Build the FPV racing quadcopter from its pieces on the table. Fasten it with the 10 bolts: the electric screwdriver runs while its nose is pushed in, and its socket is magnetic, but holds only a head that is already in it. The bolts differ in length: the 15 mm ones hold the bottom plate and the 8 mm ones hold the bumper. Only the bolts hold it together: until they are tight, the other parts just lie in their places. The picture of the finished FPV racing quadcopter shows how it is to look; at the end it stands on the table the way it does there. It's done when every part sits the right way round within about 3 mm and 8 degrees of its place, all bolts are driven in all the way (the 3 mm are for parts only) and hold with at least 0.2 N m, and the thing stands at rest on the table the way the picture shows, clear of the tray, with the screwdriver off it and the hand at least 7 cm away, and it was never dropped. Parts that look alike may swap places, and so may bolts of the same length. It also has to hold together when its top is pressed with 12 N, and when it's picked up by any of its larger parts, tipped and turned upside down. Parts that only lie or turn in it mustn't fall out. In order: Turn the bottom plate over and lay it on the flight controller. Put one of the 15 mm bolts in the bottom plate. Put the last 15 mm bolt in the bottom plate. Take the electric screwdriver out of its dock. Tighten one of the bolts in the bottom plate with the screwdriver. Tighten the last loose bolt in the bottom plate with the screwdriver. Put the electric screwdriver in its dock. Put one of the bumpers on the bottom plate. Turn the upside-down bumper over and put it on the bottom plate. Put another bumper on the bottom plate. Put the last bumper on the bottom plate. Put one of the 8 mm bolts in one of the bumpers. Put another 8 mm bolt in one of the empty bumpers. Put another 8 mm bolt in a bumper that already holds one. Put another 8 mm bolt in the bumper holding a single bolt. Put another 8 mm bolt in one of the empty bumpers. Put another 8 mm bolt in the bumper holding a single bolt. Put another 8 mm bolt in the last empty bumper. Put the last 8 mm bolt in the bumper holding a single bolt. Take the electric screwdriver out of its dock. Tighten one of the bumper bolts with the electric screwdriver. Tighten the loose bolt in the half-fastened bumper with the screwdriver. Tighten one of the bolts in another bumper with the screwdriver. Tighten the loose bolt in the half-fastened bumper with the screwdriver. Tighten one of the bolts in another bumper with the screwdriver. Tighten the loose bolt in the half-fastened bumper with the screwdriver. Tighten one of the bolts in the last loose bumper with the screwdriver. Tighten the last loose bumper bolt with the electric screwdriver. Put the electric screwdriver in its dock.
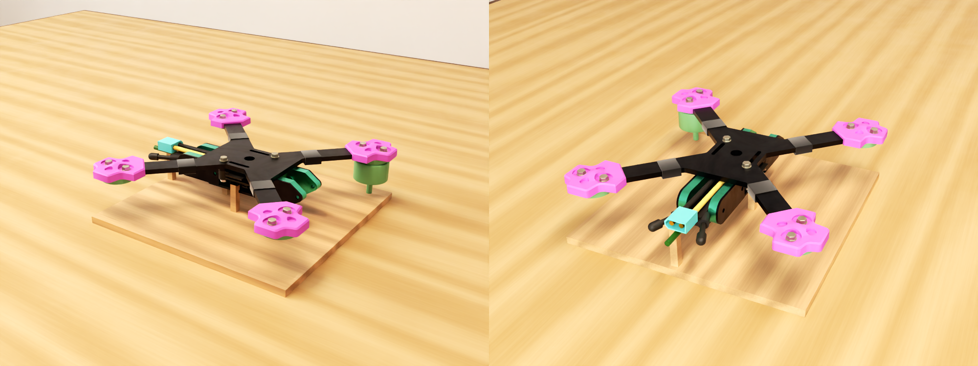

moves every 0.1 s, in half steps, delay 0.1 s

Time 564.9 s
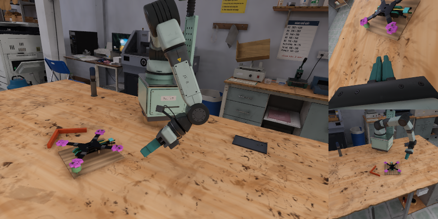C522 R483598390426566489510527596006e495488419

R401490465515484513500e456502503
R401488463515482511500
R399486465515482513500
R405486464515482513500
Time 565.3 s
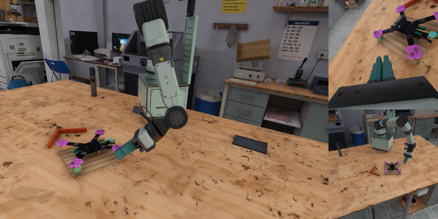C522 R462596383421560487497516599006e486488419

R407488464516484511500
R416492466514486509500
R431494471512488508500
R453496481509490504500
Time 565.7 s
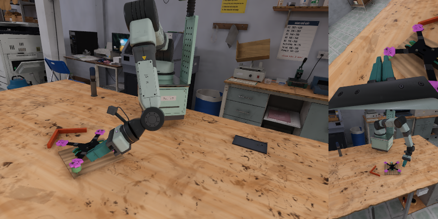C522 R443594375418555485485505599006e479489420

R469498490
R487500495502498502500
R498500498
hold
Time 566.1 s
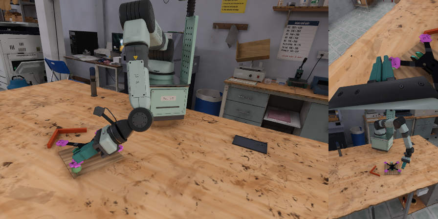C522 R436593372417554483480499598006e477490420

hold
hold
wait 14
R498500502
R497502505
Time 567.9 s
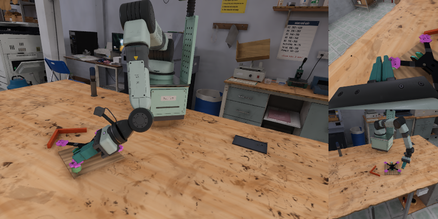C522 R436593372417554483480500598006e477490420

R495504507
R496506509
R496506509
R496506509
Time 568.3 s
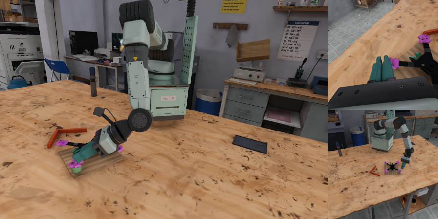C522 R435594374417554483480500598006e476490421

R494504509e488500502
R494504509
R494504509
R496506509
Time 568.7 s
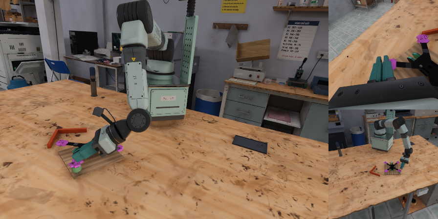C522 R434595376417554483480500598006e474490421

R494506509
R494506509
R494504509
R496504509
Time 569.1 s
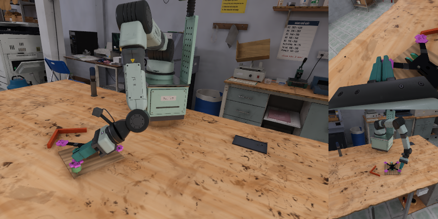C522 R433596378417554484480500598006e474491421

R496504509
R495506507
R497506505
R498506502
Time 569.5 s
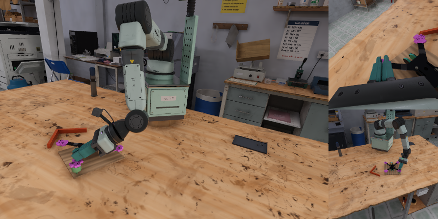C522 R432597379417554483480499598006e473491421

R500504502
R500504500
R500504500
R500504500
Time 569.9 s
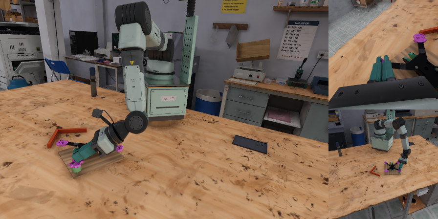C522 R432598380417553484480500598006e473492421

hold
R500500500
hold
hold
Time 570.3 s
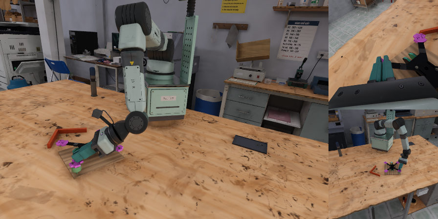C522 R432598380417554483480500598006e473492421

hold
hold
hold
hold
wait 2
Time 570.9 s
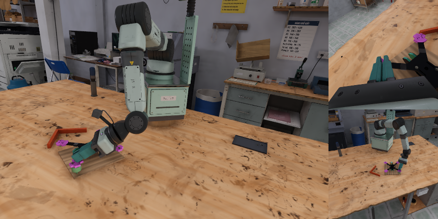C522 R432598380417554483480500598006e473492421

hold
R500500502
hold
R498502500
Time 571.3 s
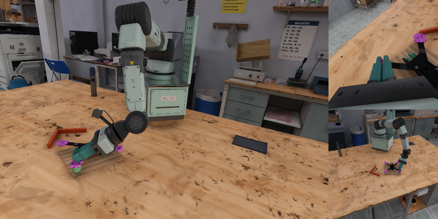C522 R432598380417554483480500598006e473492421

hold
R500502498
R500502498
hold
R498502498
R496502501
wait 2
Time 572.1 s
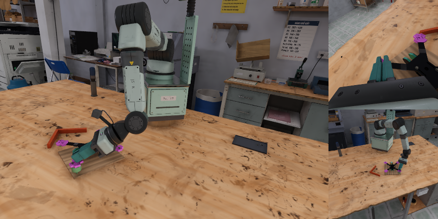C522 R432598379417554484480499598006e473492421

R498500500
hold
R498500498498500502500
R500500498498500509500
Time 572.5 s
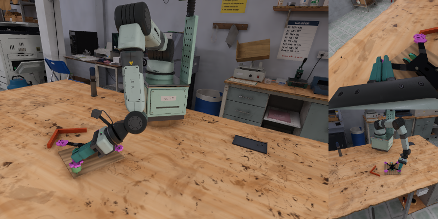C522 R431598380417554483480500598006e473492421

R502500498497500515500
R504500497494500522500
R504500499495500526500
R504500499495498526500
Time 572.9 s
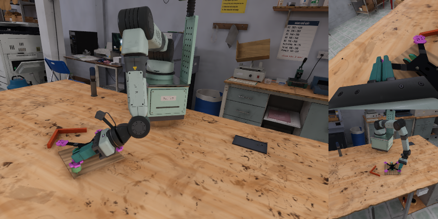C522 R432598380411543482480500598006e478498418

R504502501493498526500
R504500501493500526500
R504500501496500521500
R504500501497500515500
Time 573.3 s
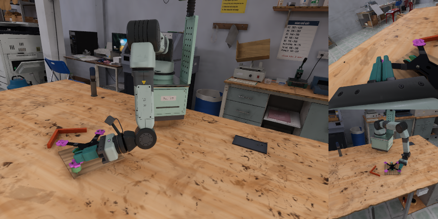C522 R433598380405526481480500598006e484506415

hold
hold
hold
hold
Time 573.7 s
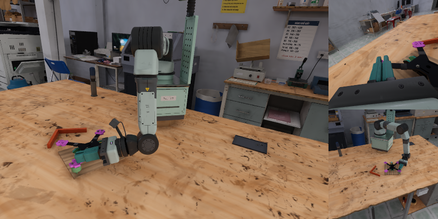C522 R433598380404521480480500598006e486508415

hold
hold
R500502500500500500515
R500500500500500500505
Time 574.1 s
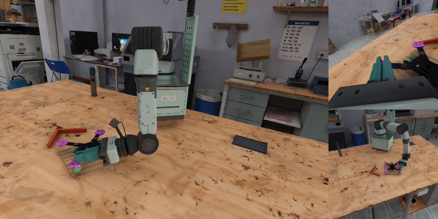C522 R433598380404521480480500598006e485508415

R500500500
hold
hold
hold
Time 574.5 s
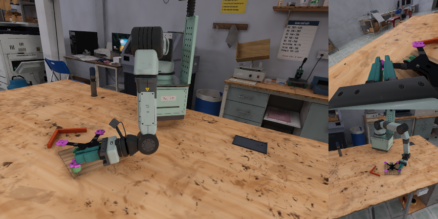C522 R433598380404521480480500598011e486508415

hold
hold
hold
hold
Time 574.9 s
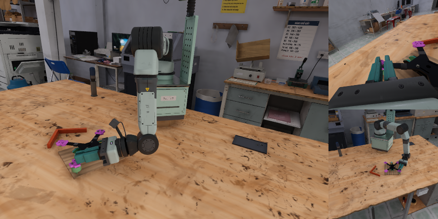C522 R433598380404521480480500598011e486508415

hold
hold
hold
hold
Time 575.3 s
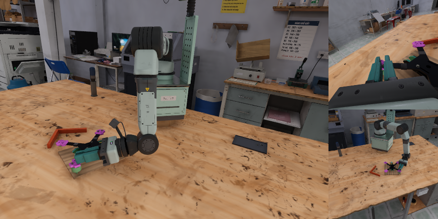C522 R433598380404521480480500598011e486508415

hold
hold
hold
hold
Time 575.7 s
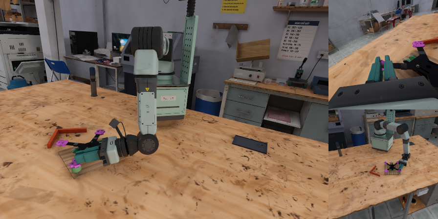C522 R433598380404521480480500598011e486508415

hold
hold
hold
hold
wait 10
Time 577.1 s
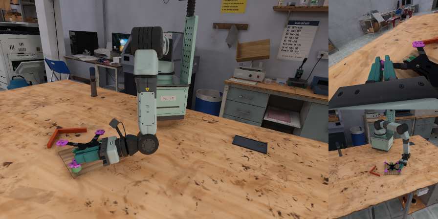C522 R433598380404521480480500598011e486508415

hold
hold
hold
hold
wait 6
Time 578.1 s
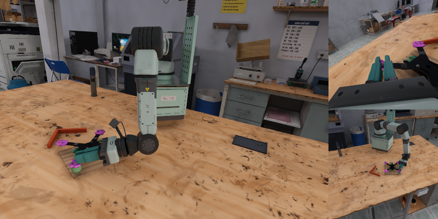C522 R433598380404521480480500598011e486508415

hold
hold
hold
hold
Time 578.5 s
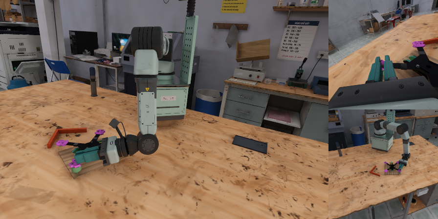C522 R433598380404521480480500598011e486508415

hold
hold
hold
hold
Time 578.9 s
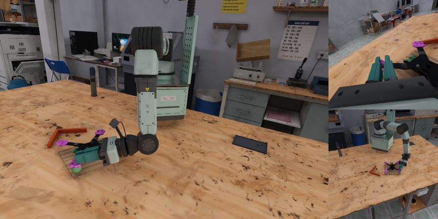C522 R433598380404521480480500598011e486508415

hold
hold
hold
hold
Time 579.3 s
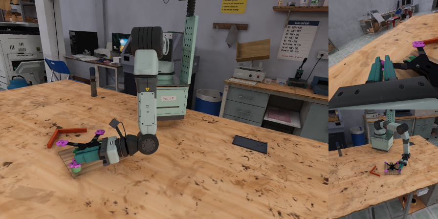C522 R433598380404521480480500598011e486508415

hold
hold
hold
hold
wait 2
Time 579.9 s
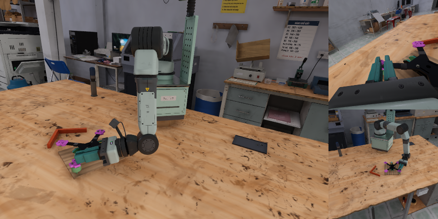C522 R433598380404521480480500598011e486508415

hold
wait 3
R500498500
R500494500
R504488499502498500500
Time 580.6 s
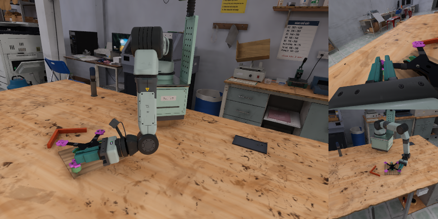C522 R433598380404521480480500598011e486507415

R510482500
R526476497506492499500
R544472493510484500500
R564474491514476499500
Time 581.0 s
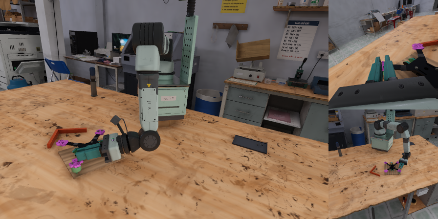C522 R435594380405522478477499597011e487504415

R576476493518472496500
R585478495520470496500e533454510
R587484497520468498500
R587488497520468498500
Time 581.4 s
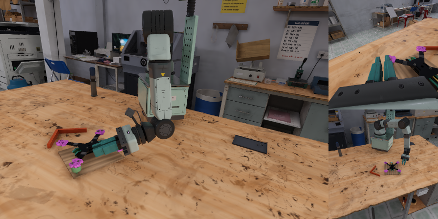C522 R452589378412528461457486589011e496493417

R593490498520468496500
R594490500520468496500
R588492501520468496500
R592494502520468496500
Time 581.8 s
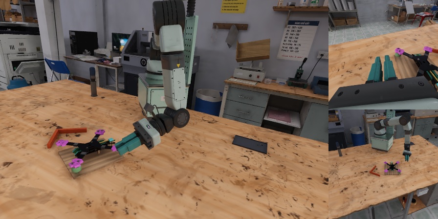C522 R469587378422535448439477576011e502487420

R591494504520468498519
R590498510520470498500
R593500514520468496500
R595500516520468496500
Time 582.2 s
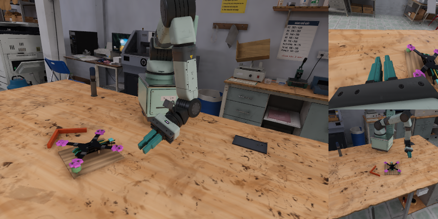C522 R488586379436544438424469556017e508481423

R599498515520468496500
R597498515520468496500
R598502519520468496500
R594502522520468498500
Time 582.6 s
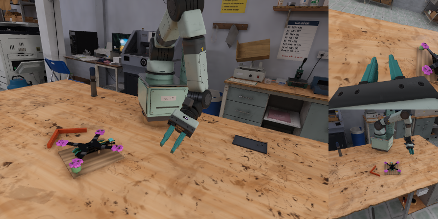C522 R508586382452555432412464533030e514475427

R595504526520468498500
R595504528520466496500
R593504528520468496500
R596506530522468496500
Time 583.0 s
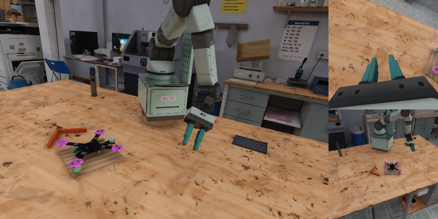C522 R530587388471567431407463503030e520470432

R594508532522468496500
R590510533520468496500
R586510534520468496500
R585512538522466496500
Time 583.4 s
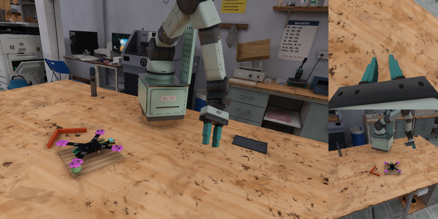C522 R547588393486576436408466480030e522469434

R586512540522466496500
R586514544520468496500
R582516545520468498500
R583518547520468498500
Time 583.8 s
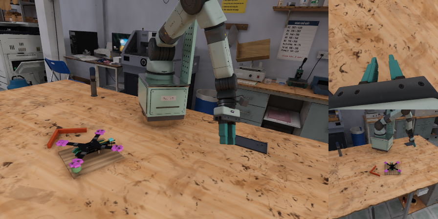C522 R566591403503585448416474452030e527469436

R583520549520468496500
R582520551520468496500
R580520551522468496500
R580520553522468496500
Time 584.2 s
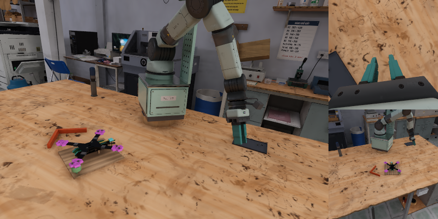C522 R584595413515592463429484431030e533472436

R578522554520468496500
R577520556520468496500e525530495
R573520557520468496500
R571522559520468496500
